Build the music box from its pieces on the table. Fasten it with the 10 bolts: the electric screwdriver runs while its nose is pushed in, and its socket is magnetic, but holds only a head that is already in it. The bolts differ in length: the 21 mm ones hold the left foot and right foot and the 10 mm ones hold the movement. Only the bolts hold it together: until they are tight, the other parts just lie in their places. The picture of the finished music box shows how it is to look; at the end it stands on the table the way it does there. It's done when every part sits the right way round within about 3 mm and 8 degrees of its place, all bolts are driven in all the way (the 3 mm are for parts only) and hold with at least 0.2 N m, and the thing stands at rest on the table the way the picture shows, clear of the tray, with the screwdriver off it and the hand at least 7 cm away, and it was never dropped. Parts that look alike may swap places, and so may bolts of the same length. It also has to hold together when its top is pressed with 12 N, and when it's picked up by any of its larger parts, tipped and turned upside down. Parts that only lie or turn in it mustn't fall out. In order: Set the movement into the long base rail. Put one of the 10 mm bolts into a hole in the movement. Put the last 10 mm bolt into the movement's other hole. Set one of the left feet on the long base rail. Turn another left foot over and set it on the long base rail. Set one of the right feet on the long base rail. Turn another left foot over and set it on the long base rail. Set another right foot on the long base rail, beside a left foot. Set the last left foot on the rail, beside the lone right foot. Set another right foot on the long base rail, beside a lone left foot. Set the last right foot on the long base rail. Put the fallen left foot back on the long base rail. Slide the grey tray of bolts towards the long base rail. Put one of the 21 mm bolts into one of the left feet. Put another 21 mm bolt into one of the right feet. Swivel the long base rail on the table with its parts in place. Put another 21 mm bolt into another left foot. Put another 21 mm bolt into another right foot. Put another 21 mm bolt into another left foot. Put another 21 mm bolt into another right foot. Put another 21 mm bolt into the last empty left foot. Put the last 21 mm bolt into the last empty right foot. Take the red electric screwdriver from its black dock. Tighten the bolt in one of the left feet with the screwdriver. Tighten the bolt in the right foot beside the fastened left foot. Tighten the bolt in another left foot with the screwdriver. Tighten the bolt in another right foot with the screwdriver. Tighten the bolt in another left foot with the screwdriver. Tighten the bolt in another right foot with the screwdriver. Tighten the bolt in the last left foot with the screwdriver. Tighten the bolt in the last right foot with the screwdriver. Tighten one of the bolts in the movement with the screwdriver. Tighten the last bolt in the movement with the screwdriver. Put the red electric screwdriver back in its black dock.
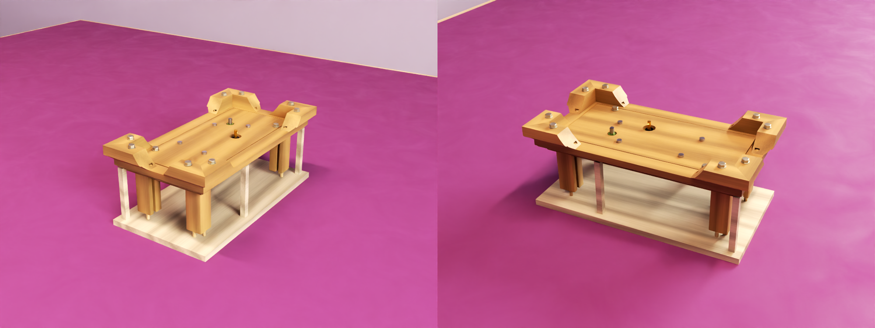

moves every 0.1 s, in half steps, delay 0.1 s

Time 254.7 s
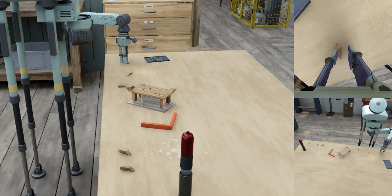C524 R465683802501600500460500408030e380626834

R501494504
R503488505
R500482506
R500484508
R499490514
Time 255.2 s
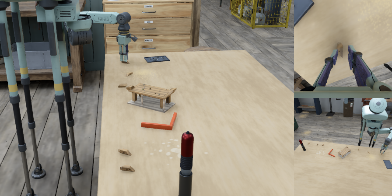C524 R465680803500600500460500408030e380625834

R498498516
R497502512
hold
hold
hold
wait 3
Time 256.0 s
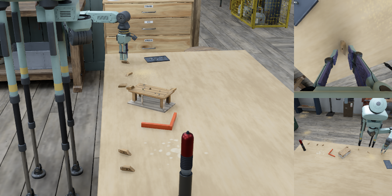C524 R465680806500600500460500408030e378625833

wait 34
R502502499500500500497
R507512496
R512522495
R509528496
R505524497
R502514499
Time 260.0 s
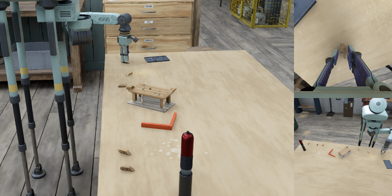C524 R466684805500600500460500408027e381627834

hold
hold
R500500500500500500473
hold
hold
